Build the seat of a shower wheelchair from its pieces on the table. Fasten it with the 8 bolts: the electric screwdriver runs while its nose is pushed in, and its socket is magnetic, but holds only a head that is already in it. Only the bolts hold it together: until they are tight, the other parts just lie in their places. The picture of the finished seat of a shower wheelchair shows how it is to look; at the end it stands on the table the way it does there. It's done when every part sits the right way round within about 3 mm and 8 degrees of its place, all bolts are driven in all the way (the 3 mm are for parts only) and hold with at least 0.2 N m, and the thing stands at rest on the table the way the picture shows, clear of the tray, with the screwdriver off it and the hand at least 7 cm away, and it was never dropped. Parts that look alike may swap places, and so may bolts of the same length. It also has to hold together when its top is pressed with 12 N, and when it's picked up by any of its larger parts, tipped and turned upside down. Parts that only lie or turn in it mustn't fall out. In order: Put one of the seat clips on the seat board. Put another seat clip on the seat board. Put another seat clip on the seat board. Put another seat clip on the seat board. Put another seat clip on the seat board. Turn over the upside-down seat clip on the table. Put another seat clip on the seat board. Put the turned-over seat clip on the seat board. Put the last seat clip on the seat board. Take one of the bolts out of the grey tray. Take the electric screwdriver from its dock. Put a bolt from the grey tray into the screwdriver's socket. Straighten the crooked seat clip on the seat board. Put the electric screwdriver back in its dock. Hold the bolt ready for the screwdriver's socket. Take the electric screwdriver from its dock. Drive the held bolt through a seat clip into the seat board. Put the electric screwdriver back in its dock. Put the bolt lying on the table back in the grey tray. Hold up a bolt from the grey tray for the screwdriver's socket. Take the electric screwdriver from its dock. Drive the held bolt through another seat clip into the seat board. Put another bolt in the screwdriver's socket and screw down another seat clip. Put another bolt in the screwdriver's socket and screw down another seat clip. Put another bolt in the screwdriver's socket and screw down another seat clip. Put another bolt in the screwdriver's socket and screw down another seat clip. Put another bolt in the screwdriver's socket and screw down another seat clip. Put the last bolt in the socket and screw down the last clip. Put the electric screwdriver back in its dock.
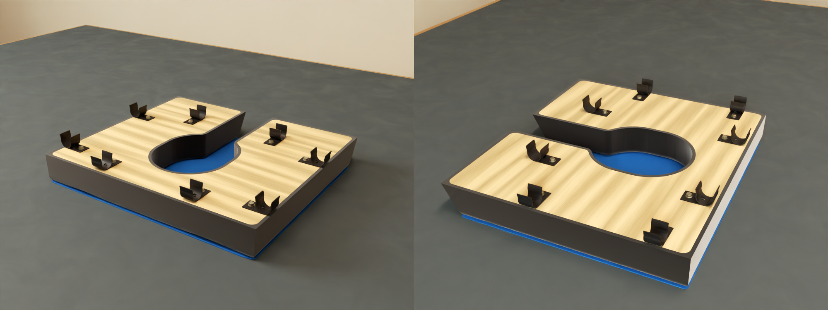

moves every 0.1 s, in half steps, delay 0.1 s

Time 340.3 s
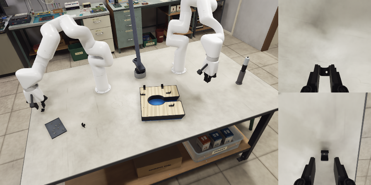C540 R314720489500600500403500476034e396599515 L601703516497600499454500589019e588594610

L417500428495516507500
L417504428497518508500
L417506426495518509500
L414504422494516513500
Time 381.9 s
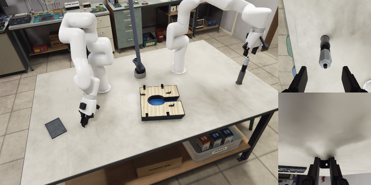C540 R396727454469582452584500446019e411592529 L677669542500600500405500468062e582592589

R500500500500500500490
hold
hold
hold
hold
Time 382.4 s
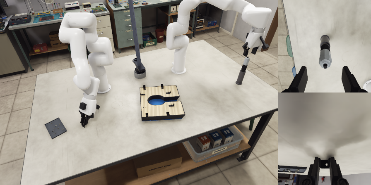C540 R396727454469582452584500446019e411592529 L677669542500600500405500468062e582592589

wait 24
R500496500
R502482500
R504466499502502502500
R512460500512502504500
R520462505519500507500
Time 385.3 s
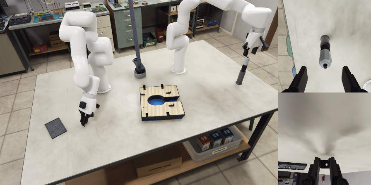C540 R397722454467582453584502445019e411591536 L677669542500600500405500468062e582592589

R526458502523498507500
R528458504527498510500
R530454502531498512500
R539454507534496515500
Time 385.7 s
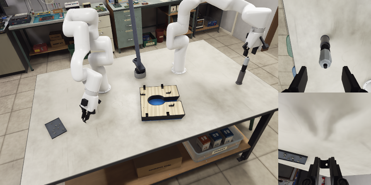C540 R402713455461587470583519448019e413591547 L677669542500600500405500468062e582592589

R553452509534496515500
R577454512535494509500
R595462515534494499500
R606474518528496488500
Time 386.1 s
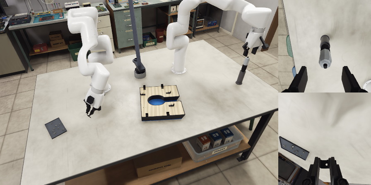C540 R414705457457589487584534457019e413591548 L677669542500600500405500468062e582592589

R608486521519500478500
R616492524512502469500
R616494522511504463500
R616498520514502459500
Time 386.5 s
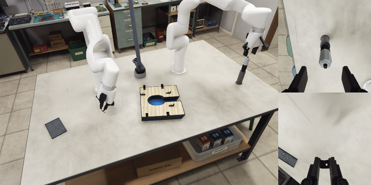C540 R437702462472596498589525462019e413590547 L677669542500600500405500468062e582592589

R615502518518500460500
R608506519525496463500
R602510520533492466500
R590514518539488469500
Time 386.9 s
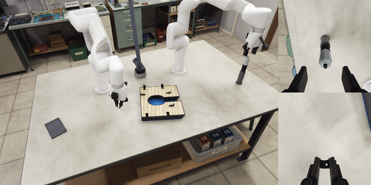C540 R460702466497599512594507465019e417591539 L677669542500600500405500468062e582592589

R575518516542486475500
R561518510543484482500
R554518507546482486500
R550518507546480490500
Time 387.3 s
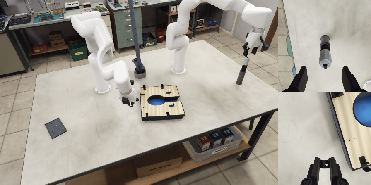C540 R475705470510591541597500477019e426595523 L677669542500600500405500468062e582592589

R547520508547478492500
R545520508547476496500
R544522504547478498500
R540522503542480500500
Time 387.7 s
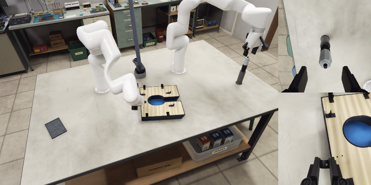C540 R486708472504570571600500495019e436607503 L677669542500600500405500468062e582592589

R530526504534484501500
R518530502522490501500
R506530499
R498520498502500500500
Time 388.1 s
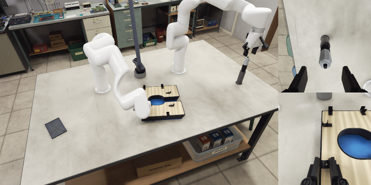C540 R491713473498557582600500503019e441619492 L677669542500600500405500468062e582592589

hold
hold
R500502500
hold
R500500500
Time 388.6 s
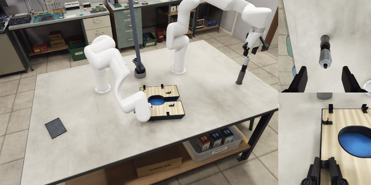C540 R491715473498557582600500503019e441619492 L677669542500600500405500468062e582592589

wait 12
R502504502502502500500
R502504502502504500500
R501506504
hold
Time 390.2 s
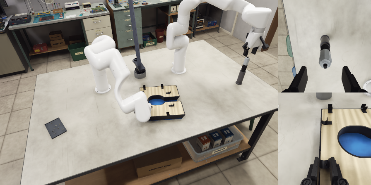C540 R491715473499556583600500501019e441620492 L677669542500600500405500468062e582592589

R502504502
hold
R502504500
R502506500
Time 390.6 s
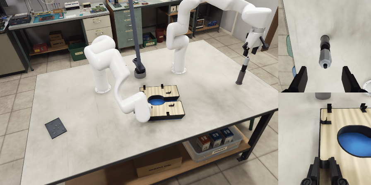C540 R491716473499556583600500501019e441620492 L677669542500600500405500468062e582592589

R502508500
hold
hold
hold
